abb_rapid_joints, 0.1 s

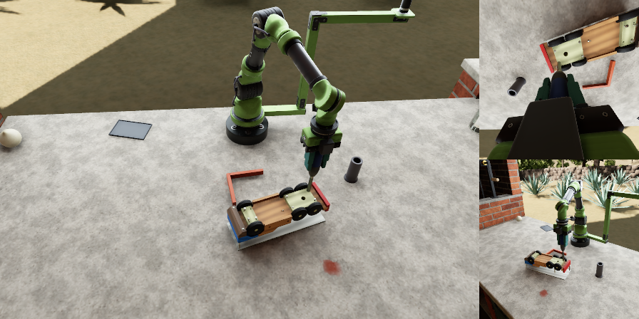R joints -17 18 5 89 -27 86 -11, 401 154 979, 1 0 -100, 15 -99 0, 33. Camera 1060 -115 1685, -70 6 -71, 7 100 1
MoveAbsJ [-16.9,18.3,5.3,88.8,-26.8,86.1,-11.5], vmax, fine, tool0;
g_MoveTo 32.6;

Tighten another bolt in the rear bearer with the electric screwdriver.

MoveAbsJ [-17.2,17.9,5.0,88.4,-27.1,86.8,-9.6], vmax, fine, tool0;
g_MoveTo 22.5;
